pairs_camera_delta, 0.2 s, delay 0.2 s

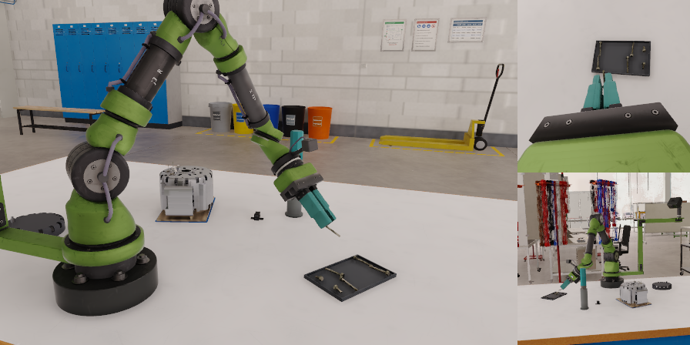R 137 96 812, 54 80 -27, -65 20 -74, 8. Camera 383, 1 -97 -26

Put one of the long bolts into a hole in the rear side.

position x=-50 y=-39 z=+59 rotation rx=+8.2 ry=-13.0 rz=+8.4 grip=-8
